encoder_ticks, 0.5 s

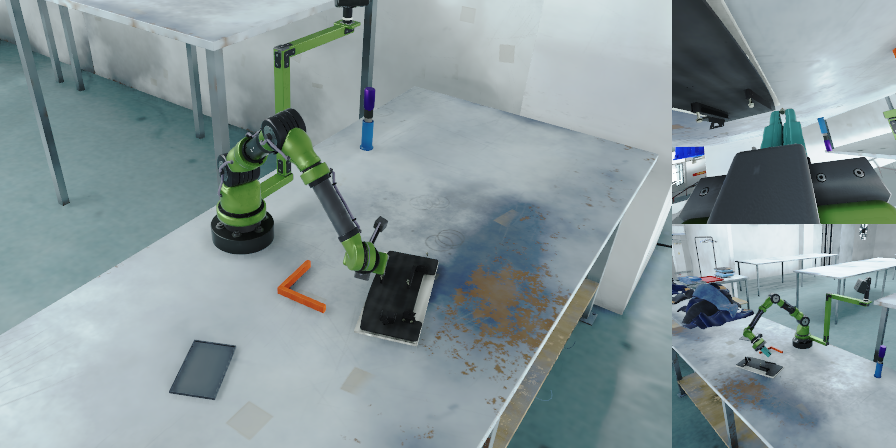R joints 22 44 10 94 5 91 15, 383 40 65, -30 70 -65, -94 -33 7, 6. Camera 996 -1009 1005, -47 68 -56, 81 58 3
2295,2553,2166,3122,2106,3088,2222,6

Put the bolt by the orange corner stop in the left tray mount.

1935,2438,2021,3123,2040,2805,2743,0
